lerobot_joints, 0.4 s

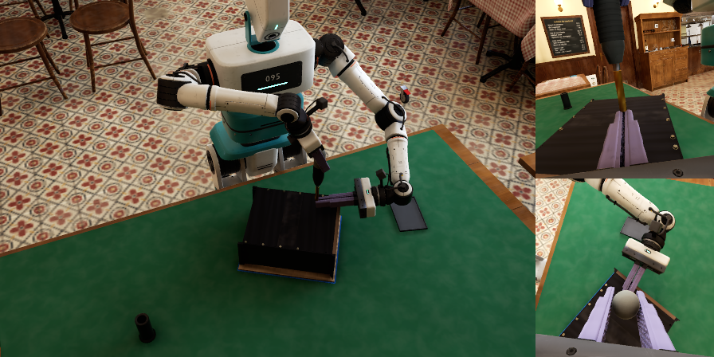R joints 123 21 -109 91 -47 63 149, 452 33 1090, 0 42 -91, 100 1 0, 33. L joints 50 30 -61 61 -38 84 -100, 455 34 922, -33 -94 -12, -94 33 0, 2. Torso joints 364. Base. Camera 1446 -502 2160, -66 24 -71, 36 93 -2
{"right_j1.pos": 122.9, "right_j2.pos": 20.9, "right_j3.pos": -109.0, "right_j4.pos": 90.7, "right_j5.pos": -46.8, "right_j6.pos": 62.8, "right_j7.pos": 149.0, "right_grip.pos": 26, "left_j1.pos": 50.4, "left_j2.pos": 30.4, "left_j3.pos": -61.1, "left_j4.pos": 60.9, "left_j5.pos": -37.8, "left_j6.pos": 83.5, "left_j7.pos": -100.2, "left_grip.pos": 1, "t1.pos": 364.1, "forward.pos": 0.0, "left.pos": 0.0, "turn_left.pos": 0.0}

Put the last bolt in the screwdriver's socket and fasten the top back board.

{"right_j1.pos": 122.8, "right_j2.pos": 20.9, "right_j3.pos": -109.1, "right_j4.pos": 90.9, "right_j5.pos": -47.0, "right_j6.pos": 62.5, "right_j7.pos": 149.1, "right_grip.pos": 1, "left_j1.pos": 48.4, "left_j2.pos": 29.0, "left_j3.pos": -59.6, "left_j4.pos": 58.4, "left_j5.pos": -35.2, "left_j6.pos": 85.2, "left_j7.pos": -102.8, "left_grip.pos": 0, "t1.pos": 364.3, "forward.pos": -0.1, "left.pos": 0.0, "turn_left.pos": 0.0}
